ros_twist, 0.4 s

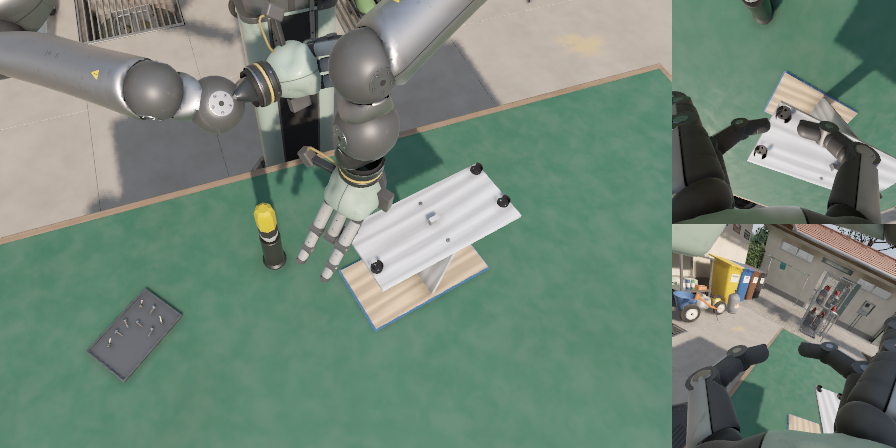R 321 -3 1149, -26 96 0, 85 23 46, 30, tips 0 -25 129, 23 102 129, 0 23 131, -23 102 129. L 528 -74 978, -2 -1 -100, -56 83 0, 27, tips 0 23 129, 23 -100 131, 0 -22 131, -23 -101 130. Base. Camera 863 -233 1634, -46 18 -87, 33 94 2

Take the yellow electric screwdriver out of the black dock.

right_twist: {linear: {x: 0.000, y: 0.000, z: 0.000}, angular: {x: 0.00, y: 0.00, z: 0.00}}
right_gripper: {position: 0.030}
right_thumb: {thumb_x: 0.000, thumb_y: 0.000, thumb_z: 0.000}
right_index: {index_x: 0.000, index_y: 0.000, index_z: 0.000}
right_middle: {middle_x: 0.000, middle_y: 0.000, middle_z: 0.000}
right_ring: {ring_x: 0.000, ring_y: 0.000, ring_z: 0.000}
left_twist: {linear: {x: 0.000, y: -0.001, z: 0.008}, angular: {x: 0.00, y: 0.00, z: 0.00}}
left_gripper: {position: 0.027}
left_thumb: {thumb_x: 0.000, thumb_y: 0.000, thumb_z: 0.000}
left_index: {index_x: 0.000, index_y: -0.003, index_z: -0.002}
left_middle: {middle_x: 0.000, middle_y: 0.000, middle_z: 0.000}
left_ring: {ring_x: 0.000, ring_y: -0.003, ring_z: -0.003}
cmd_vel: {linear: {x: 0.000, y: 0.000}, angular: {z: 0.000}}
